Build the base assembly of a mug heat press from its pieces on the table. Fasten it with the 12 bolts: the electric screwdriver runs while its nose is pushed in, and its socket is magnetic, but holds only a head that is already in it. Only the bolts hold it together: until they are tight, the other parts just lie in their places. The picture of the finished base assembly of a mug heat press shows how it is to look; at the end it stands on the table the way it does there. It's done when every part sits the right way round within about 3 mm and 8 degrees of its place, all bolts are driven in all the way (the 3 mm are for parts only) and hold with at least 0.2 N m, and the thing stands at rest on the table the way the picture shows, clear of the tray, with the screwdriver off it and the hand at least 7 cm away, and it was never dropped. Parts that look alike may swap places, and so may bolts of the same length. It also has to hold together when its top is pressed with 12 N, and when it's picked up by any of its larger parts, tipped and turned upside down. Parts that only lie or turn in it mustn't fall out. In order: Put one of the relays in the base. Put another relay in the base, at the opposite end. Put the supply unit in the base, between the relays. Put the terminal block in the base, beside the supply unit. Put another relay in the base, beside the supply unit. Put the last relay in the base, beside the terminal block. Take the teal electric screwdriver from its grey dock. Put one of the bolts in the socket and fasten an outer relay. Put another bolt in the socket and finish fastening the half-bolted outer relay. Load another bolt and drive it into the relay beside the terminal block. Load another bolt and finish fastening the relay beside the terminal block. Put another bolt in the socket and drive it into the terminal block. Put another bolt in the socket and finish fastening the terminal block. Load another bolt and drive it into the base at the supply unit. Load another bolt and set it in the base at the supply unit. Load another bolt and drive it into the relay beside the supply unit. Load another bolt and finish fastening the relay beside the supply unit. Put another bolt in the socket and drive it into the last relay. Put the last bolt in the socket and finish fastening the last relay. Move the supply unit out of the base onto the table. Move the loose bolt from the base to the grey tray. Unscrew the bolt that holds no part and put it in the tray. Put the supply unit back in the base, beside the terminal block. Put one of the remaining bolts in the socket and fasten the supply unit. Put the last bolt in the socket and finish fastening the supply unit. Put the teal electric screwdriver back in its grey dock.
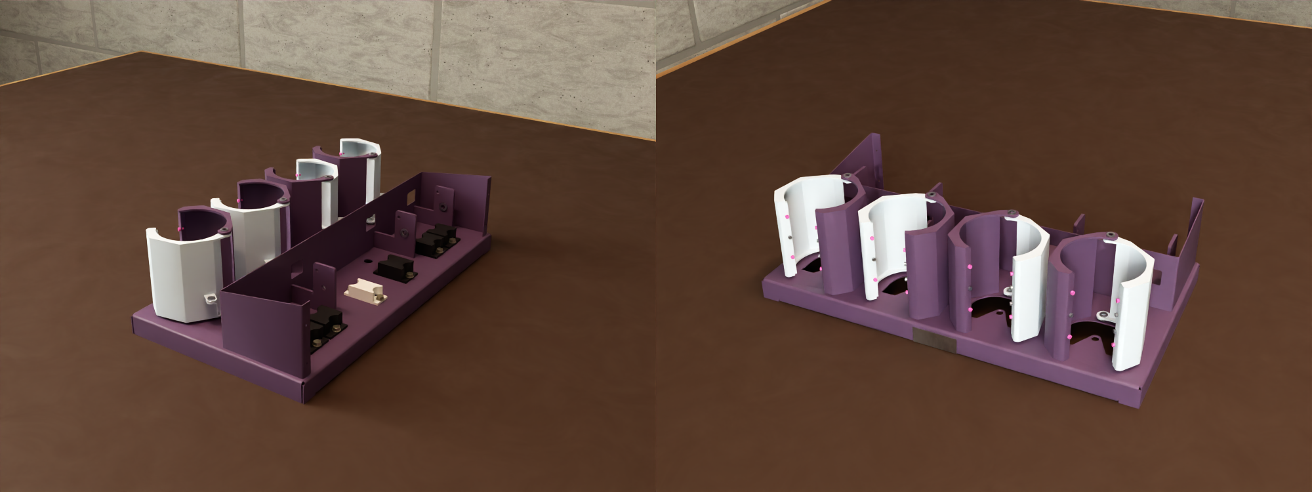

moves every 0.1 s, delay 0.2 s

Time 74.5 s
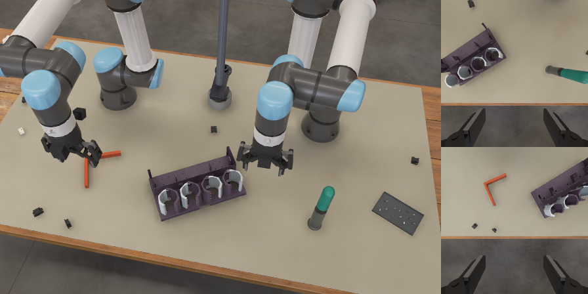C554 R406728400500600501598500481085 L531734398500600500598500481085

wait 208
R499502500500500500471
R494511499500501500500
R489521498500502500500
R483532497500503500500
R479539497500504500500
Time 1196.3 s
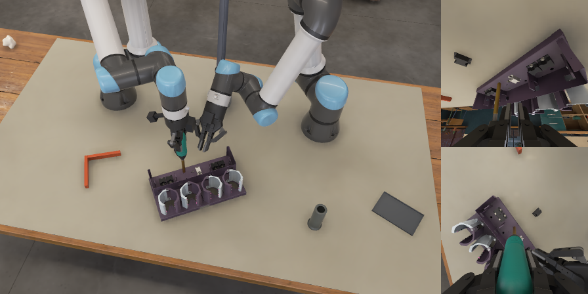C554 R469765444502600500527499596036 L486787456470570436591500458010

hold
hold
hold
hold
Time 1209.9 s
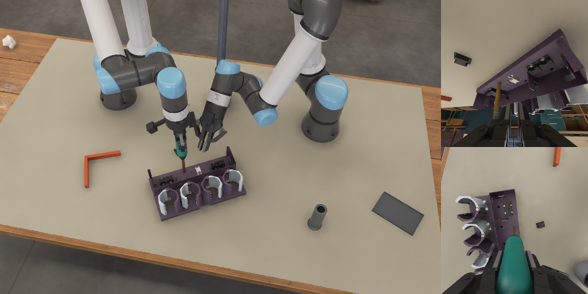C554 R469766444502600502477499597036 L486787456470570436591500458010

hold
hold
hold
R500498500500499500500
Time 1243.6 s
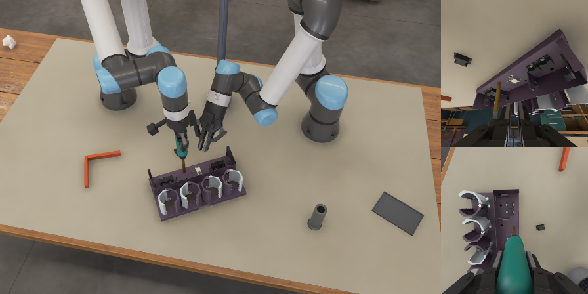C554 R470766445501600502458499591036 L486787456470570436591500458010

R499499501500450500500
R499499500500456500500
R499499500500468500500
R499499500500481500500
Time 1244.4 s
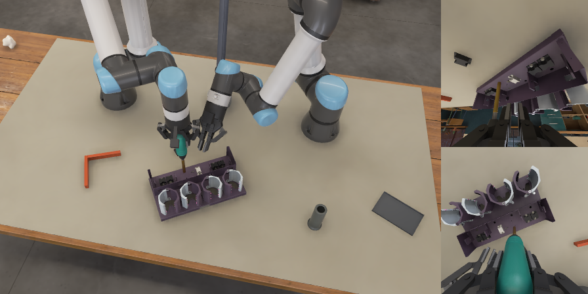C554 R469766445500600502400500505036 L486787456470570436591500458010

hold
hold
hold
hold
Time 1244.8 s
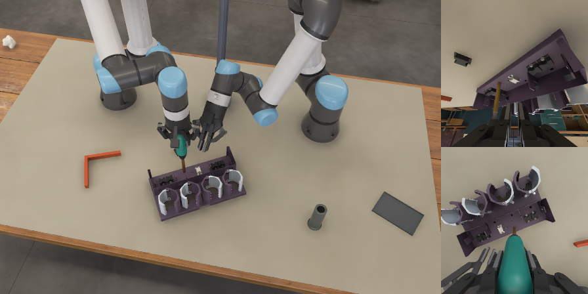C554 R469766445500600502400500505036 L486787456470570436591500458010

hold
hold
hold
hold
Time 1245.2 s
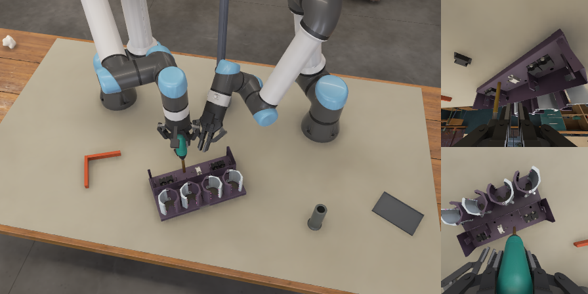C554 R469766445500600502400500505036 L486787456470570436591500458010

hold
hold
hold
hold
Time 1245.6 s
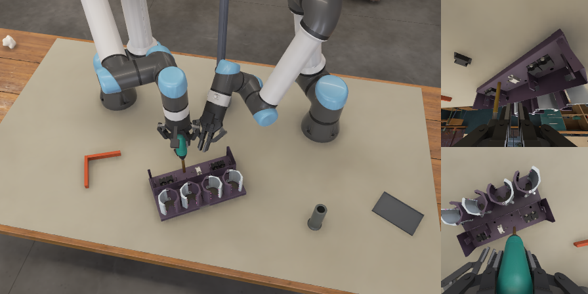C554 R469766445500600502400500505036 L486787456470570436591500458010

hold
hold
hold
hold
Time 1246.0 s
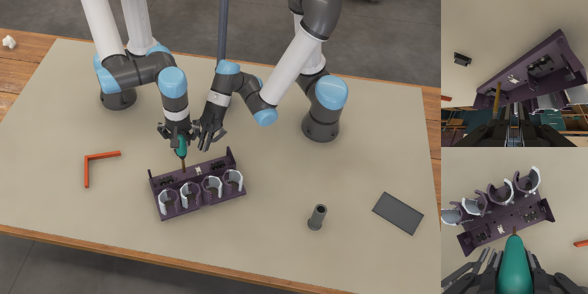C554 R469766445500600502400500505036 L486787456470570436591500458010

hold
hold
hold
hold
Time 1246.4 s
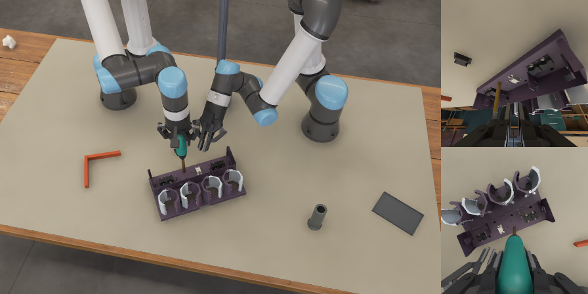C554 R469766445500600502400500505036 L486787456470570436591500458010

hold
hold
hold
hold
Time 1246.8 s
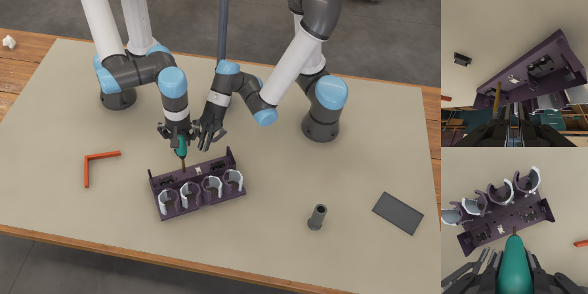C554 R469766445500600502400500505036 L486787456470570436591500458010

hold
hold
hold
hold
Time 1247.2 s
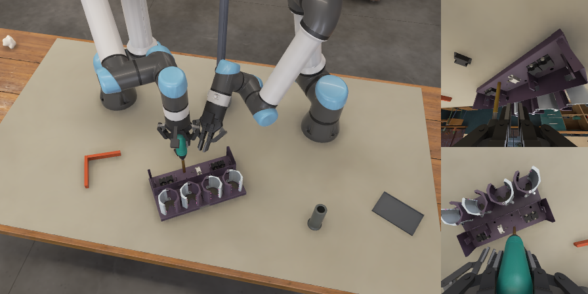C554 R469766445500600502400500505036 L486787456470570436591500458010

hold
hold
hold
R500499500500504500500
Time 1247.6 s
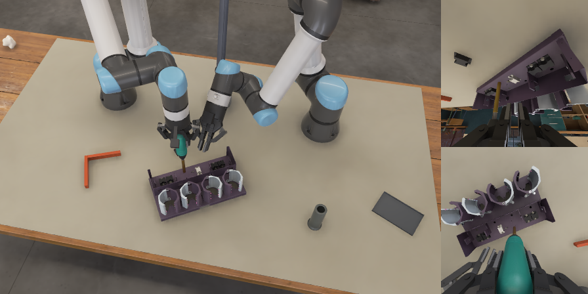C554 R469766445500600502400500505036 L486787456470570436591500458010

R500499500500510500500
R501499500500521500500
R501499500500534500500
R501499499500543500500
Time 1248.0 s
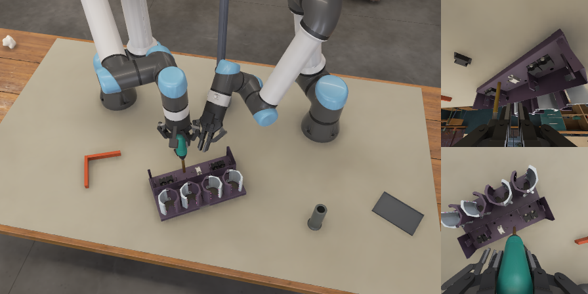C554 R469766445500600502401500512036 L486787456470570436591500458010

R501499499500548500500
R501499499500550500500
R501499499500550500500
R501499499500550500500
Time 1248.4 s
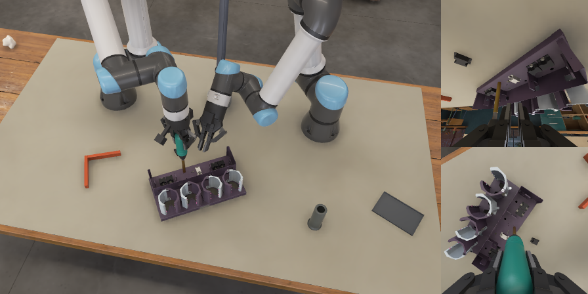C554 R469766445501600502425499567036 L486787456470570436591500458010

R501499499500548500500
R500499499500541500500
R500499499500532500500
R500499500500521500500
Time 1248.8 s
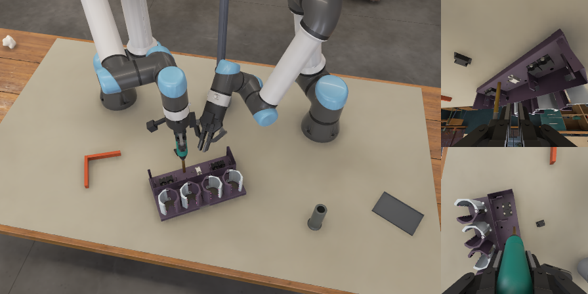C554 R470766445501600501491499600036 L486787456470570436591500458010

R500499500500512500500
R500499500500505500500
hold
hold
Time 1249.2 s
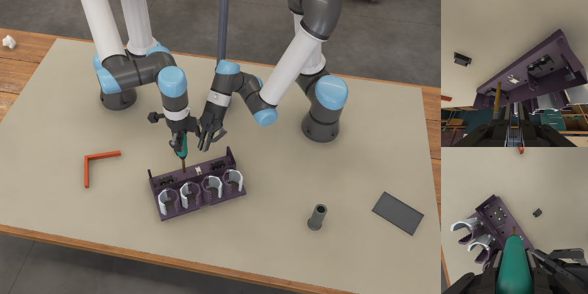C554 R470766444501600500525499597036 L486787456470570436591500458010

hold
hold
R500499500500501500500
hold
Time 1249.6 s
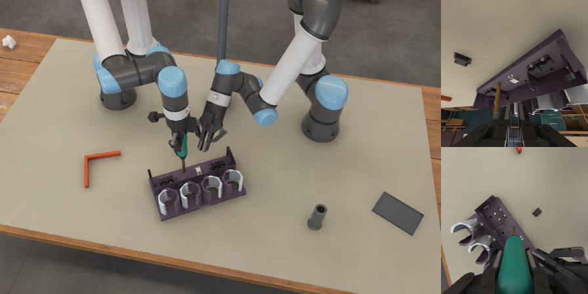C554 R470766444501600500527499596036 L486787456470570436591500458010

hold
hold
hold
hold
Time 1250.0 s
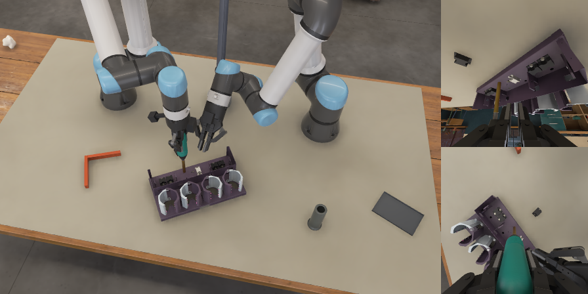C554 R470766444501600500527499596036 L486787456470570436591500458010

R500500500
hold
R500501500
R500502500
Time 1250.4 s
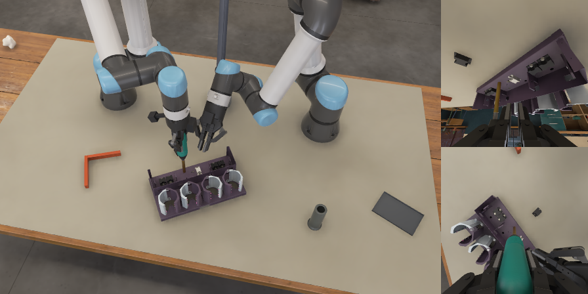C554 R470766444501600500527499596036 L486787456470570436591500458010

R500503500
R500503500
R500503500
R500503500
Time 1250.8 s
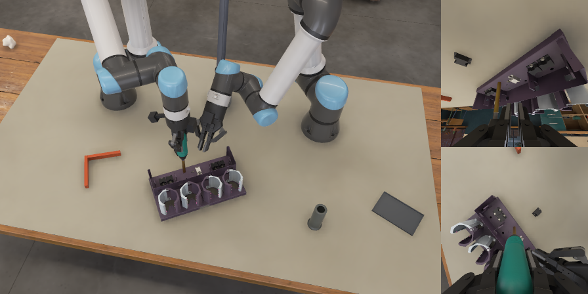C554 R470766444501600500527499596036 L486787456470570436591500458010

hold
R500503500
hold
hold
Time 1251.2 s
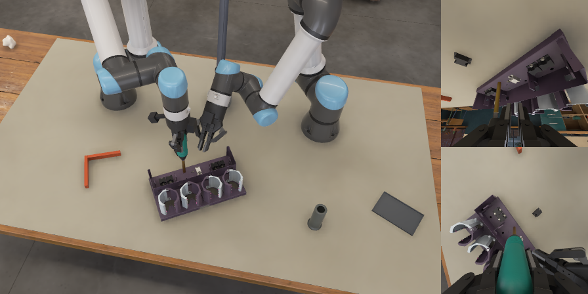C554 R470766444501600501526499597036 L486787456470570436591500458010

hold
hold
hold
hold
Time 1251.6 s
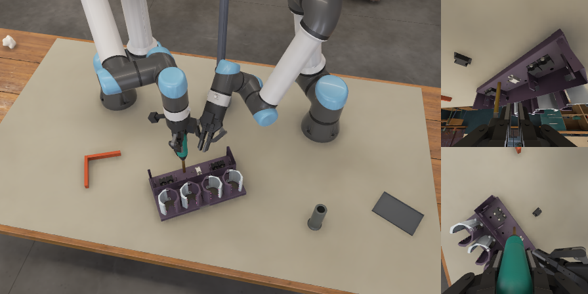C554 R470766444501600501527499596036 L486787456470570436591500458010

hold
hold
hold
hold
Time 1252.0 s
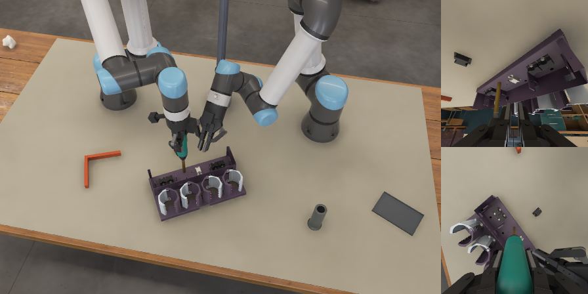C554 R470766444501600501527499596036 L486787456470570436591500458010

hold
hold
hold
hold
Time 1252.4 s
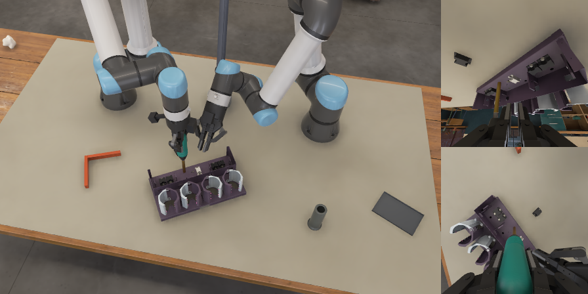C554 R470766444501600501527499596036 L486787456470570436591500458010

hold
hold
hold
hold
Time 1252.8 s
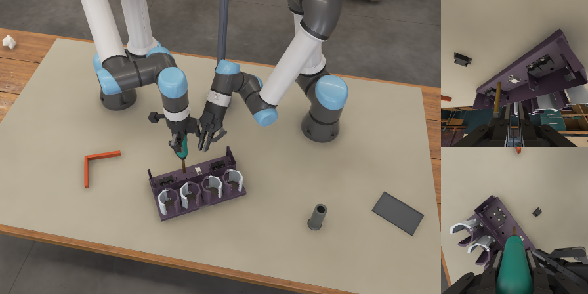C554 R470766444501600501527499596036 L486787456470570436591500458010

hold
hold
hold
hold
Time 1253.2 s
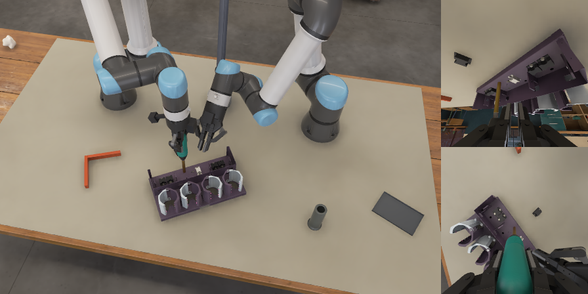C554 R470766444501600501527499596036 L486787456470570436591500458010

hold
hold
hold
hold
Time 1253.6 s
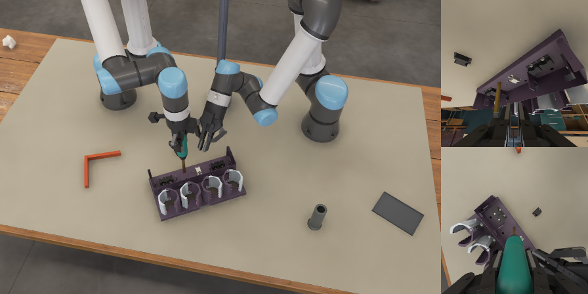C554 R470766444501600501527499596036 L486787456470570436591500458010

hold
hold
hold
hold
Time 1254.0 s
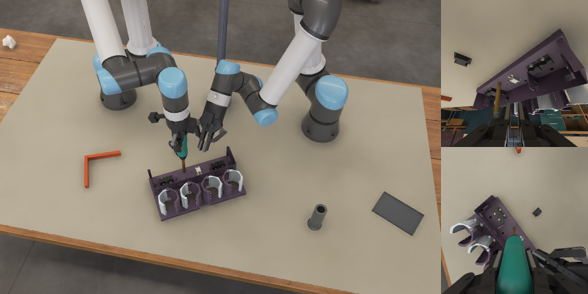C554 R470766444501600501527499596036 L486787456470570436591500458010

hold
hold
hold
hold
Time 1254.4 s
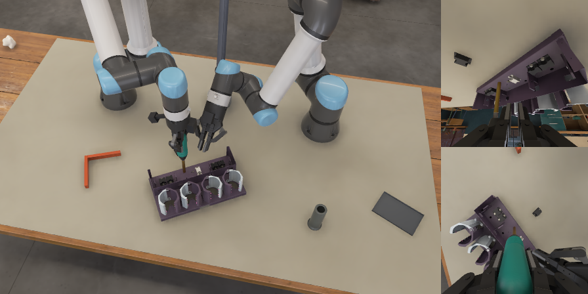C554 R470766444501600501527499596036 L486787456470570436591500458010

hold
hold
hold
R500503500500499500500
